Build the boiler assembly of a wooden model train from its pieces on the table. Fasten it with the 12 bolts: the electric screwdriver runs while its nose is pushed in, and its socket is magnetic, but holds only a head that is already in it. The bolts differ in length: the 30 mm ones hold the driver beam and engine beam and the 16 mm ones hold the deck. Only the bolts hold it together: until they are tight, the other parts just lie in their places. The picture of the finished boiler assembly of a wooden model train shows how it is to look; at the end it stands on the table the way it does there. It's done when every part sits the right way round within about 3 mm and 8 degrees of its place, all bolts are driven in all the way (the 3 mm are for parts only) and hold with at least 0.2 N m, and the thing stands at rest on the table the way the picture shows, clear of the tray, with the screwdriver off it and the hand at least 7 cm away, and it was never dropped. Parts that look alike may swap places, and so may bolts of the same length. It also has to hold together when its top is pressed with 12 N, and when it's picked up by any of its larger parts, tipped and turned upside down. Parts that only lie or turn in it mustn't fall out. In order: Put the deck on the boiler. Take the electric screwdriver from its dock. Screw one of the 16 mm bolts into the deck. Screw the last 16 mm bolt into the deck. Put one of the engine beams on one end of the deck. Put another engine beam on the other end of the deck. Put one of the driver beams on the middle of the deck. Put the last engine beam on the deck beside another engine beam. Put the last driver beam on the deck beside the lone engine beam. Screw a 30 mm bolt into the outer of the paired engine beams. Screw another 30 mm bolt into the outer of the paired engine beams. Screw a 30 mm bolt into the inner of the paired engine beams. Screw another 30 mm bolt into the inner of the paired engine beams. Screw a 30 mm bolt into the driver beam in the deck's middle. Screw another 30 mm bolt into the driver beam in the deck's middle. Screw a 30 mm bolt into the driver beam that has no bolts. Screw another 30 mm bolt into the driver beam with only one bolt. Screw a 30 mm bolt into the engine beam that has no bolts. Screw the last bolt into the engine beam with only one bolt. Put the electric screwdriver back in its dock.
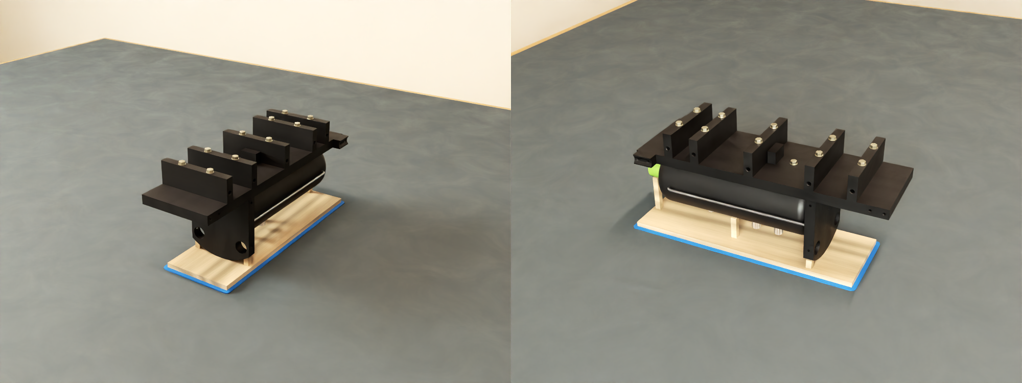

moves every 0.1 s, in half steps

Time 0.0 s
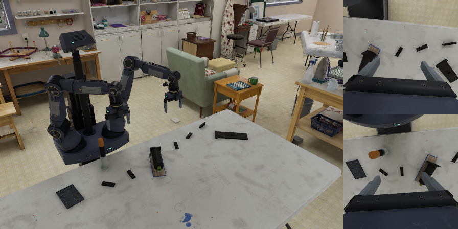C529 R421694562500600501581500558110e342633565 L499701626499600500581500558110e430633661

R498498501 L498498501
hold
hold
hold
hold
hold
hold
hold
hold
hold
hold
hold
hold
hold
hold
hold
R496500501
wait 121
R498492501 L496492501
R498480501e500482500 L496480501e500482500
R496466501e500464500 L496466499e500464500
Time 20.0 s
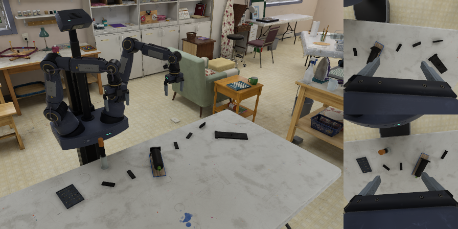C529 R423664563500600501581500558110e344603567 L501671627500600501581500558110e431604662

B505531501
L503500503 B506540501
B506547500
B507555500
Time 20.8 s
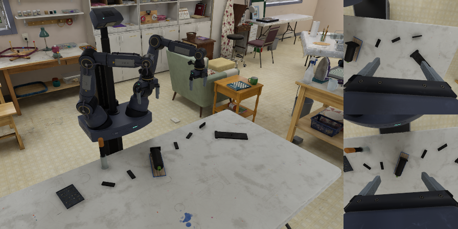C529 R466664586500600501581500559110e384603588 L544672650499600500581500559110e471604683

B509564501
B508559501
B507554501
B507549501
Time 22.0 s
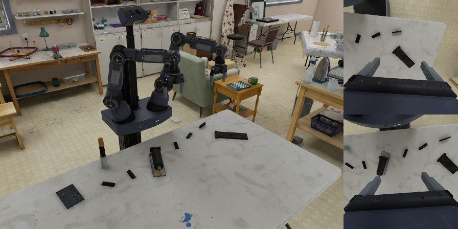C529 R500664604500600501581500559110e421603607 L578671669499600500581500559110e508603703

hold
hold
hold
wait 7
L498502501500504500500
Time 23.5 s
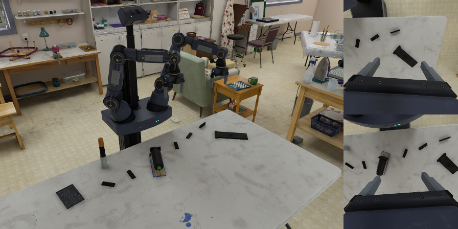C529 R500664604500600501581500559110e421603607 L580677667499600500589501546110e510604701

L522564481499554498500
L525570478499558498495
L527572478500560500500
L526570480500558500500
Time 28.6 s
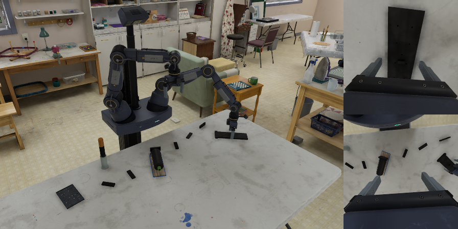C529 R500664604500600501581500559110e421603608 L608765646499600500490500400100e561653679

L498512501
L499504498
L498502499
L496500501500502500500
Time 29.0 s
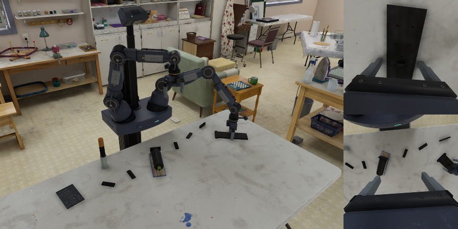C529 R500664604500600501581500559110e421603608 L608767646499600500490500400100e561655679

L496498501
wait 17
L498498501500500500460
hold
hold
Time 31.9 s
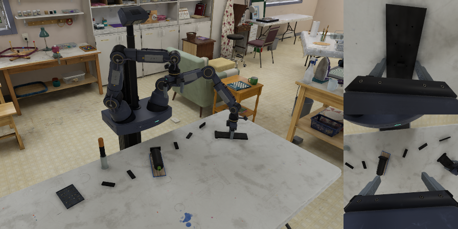C529 R500664604500600501581500559110e421603608 L608767646499600500489500401074e561655679

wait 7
R496500499 L498496501
R488502493 L498490501
R475506484500502500500 L496484499500498500500
R458512470500504500500 L490476494500496500500
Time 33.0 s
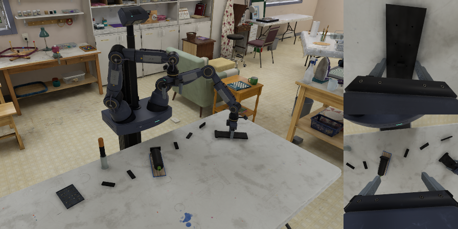C529 R496665602500600501581500558110e419603607 L608765646499600500490500400074e561654679

R444516458500504500500 L483468492500492500500
R433520448500506500500 L467464485500480500500
R428522444500506500500 L447468475502470499500
R427522442500506500500 L432472467502462499500
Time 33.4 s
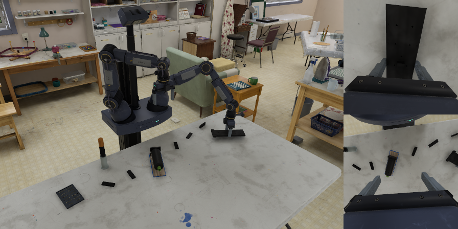C529 R482670590500600501584500555110e407602605 L599759641499600500508500400074e557646677

R425522440500506500500 L425476463500456500500
R422524439500506500500 L421476462500452500500
R424524438498506501500 L418476461500450500500
R427522442498506501500 L418476461500452500500
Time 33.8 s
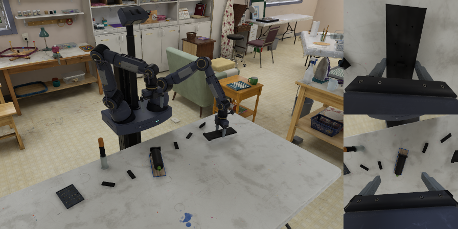C529 R467675576500600500586500551110e396602604 L582754632500600500543500410074e550635670

R427522442500506500500 L418476461500452500500
R426522444500506500500 L421476462500452500500
R423524443500508500500 L418476461501450502500
R424524445500508500500 L416478461501450502500
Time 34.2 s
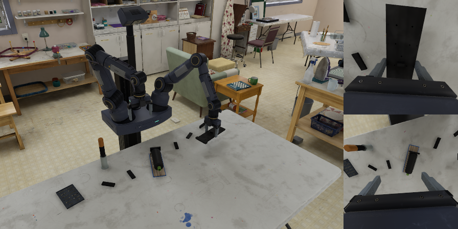C529 R451681563500600501589499546110e388602605 L565749624500600500573501432074e540627662

R426522444498506501500 L418478461500452500500
R423524443498506501500 L418478461500450500500e442472456
R423524441500506500500 L418478461500450500500
R426522444500506500500 L420480460500452500500
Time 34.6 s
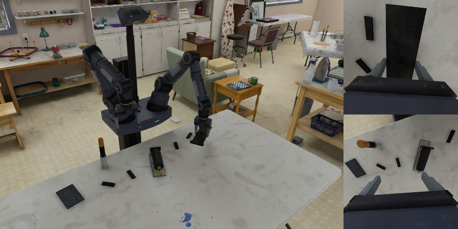C529 R434686550501600501591499542110e385603606 L547744614500600500593500464074e527621653

R426522444498506501500 L418480461501452502500
R428522444498506501500 L419478463501452502500
R429522441498506501500 L420478460500452500500
R435520446500506500500 L428480464500456500500
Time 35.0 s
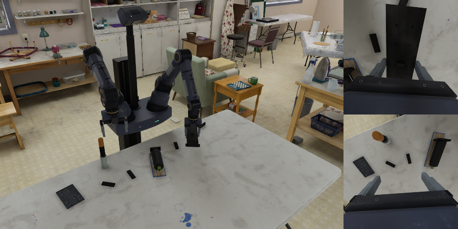C529 R419691537501600500593499538110e385603603 L530740605500600501600500499074e514616646

R446518455500506500500 L440482471500464500500
R460514470 L457486481500474500500
R477508484 L474492491500484500500
R488502493 L489496497
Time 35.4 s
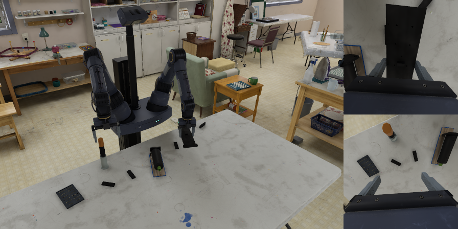C529 R411694530501600501593499536110e387604599 L522738602500600501599499516074e505615643

hold
hold
hold
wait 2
B499495500
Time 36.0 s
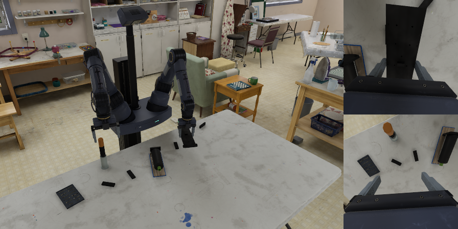C529 R411694530501600500593499536110e387604598 L521738601500600501599500517074e505615643

L501498502500498500500 B498486500
B497476500
L496498499500500500500 B495466500
B494457500
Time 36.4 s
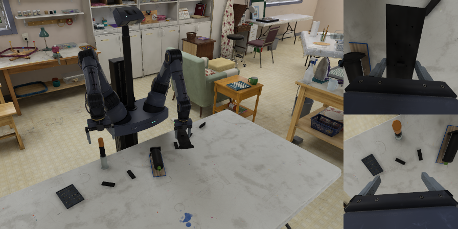C529 R402694526501600500593499536110e378604594 L513738597500600501598500518074e496615638

B493449500
B492444500
B491437500
B491436500
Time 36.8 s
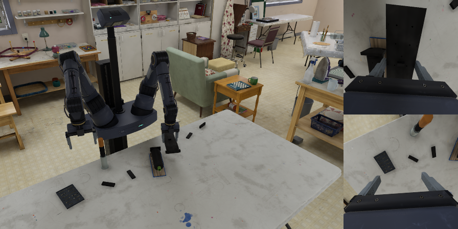C529 R380694514501600500593499536110e356604582 L491738585500600501598500517074e474615626

B491435500
B491434500
B492437500
R501498502 B492442499
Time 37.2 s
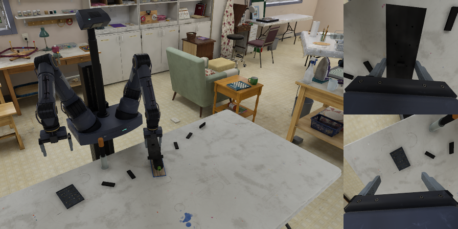C529 R354695500501600500593499536110e331604568 L465738571500600501598500517074e449615612

L503498503 B493448499
B494454500
B495463500
B496472500
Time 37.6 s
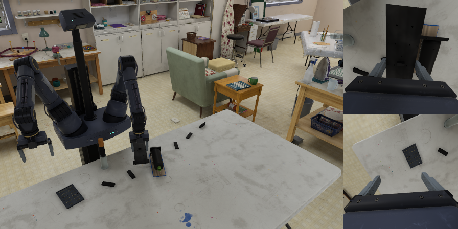C529 R336694490501600500593499536110e313604558 L447738561500600501598500517074e431615603

B497483500
hold
hold
hold
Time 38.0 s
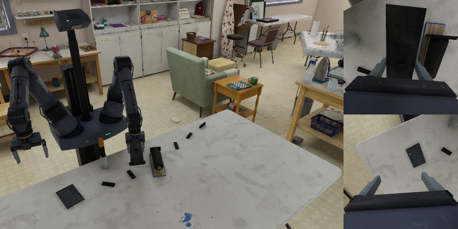C529 R333694488501600500593499536110e309604557 L443738559500600501598500517074e427615601

hold
hold
hold
hold
hold
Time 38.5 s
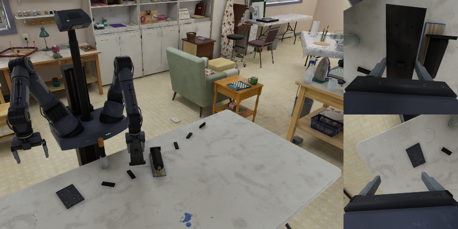C529 R333694488501600500593499536110e309605557 L443738559500600501598500517074e427615601

hold
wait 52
L503498503
L512500505
L524502510
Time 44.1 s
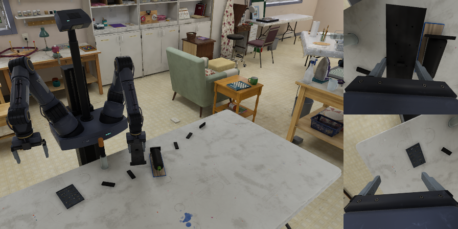C529 R333694488501600500593499536110e309604557 L445738560500600501598500517074e428615601

L540504518498498501500
L557506523498498499500
L568508528498498499500
L573510531498498499500
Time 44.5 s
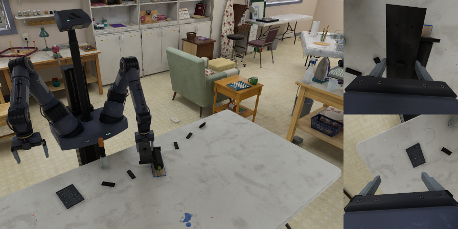C529 R333694488501600500593499536110e309605557 L458740565500600499598500519074e435616604

L573512529
L566512527498498499500
L552514523
L535514515
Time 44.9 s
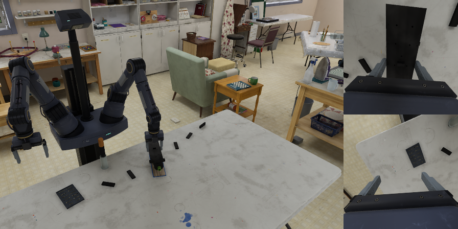C529 R333694488501600500593499536110e309604557 L471743570500600498598500520074e444619607

L517514510
L505510505
hold
L500500500
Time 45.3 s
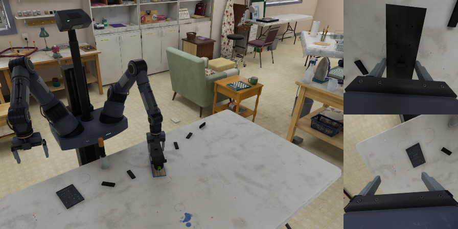C529 R333694488501600500593499536110e309604557 L473746571500600498598500520074e446621606

hold
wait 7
L499500502
hold
L499502502
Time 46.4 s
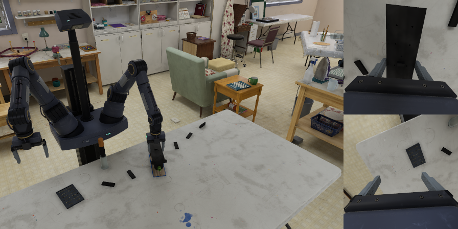C529 R333694488501600500593499536110e309604557 L473746571500600498598500520074e446621606

L501502504
L499502504
L499502502498500501500
L499504502
hold
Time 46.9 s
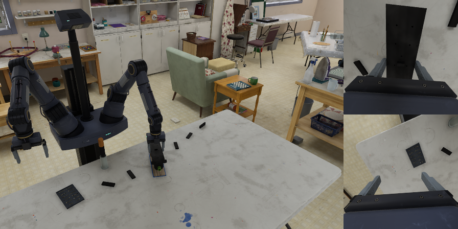C529 R333694488501600500593499536110e309604557 L473746571501600498598500520074e446622606

hold
hold
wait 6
L498502501
L499502498
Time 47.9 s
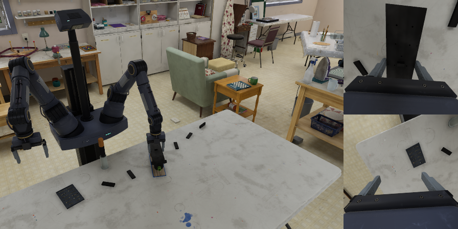C529 R333694488501600500593499536110e309605557 L473746571501600498598500520074e446622605

L499502496
L501502496
L501502496
L501502496
